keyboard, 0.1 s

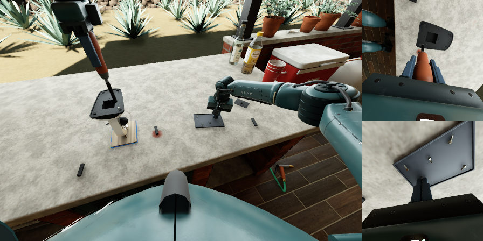R 184 511 513, 4 99 17, -98 0 21, 2. L -228 156 377, 0 100 0, -25 0 97, 34. Base. Camera 527, 0 73 68, 100 0 0

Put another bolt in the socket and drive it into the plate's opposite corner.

R> r2 x2 L> d2 r1 w1 e2 x34
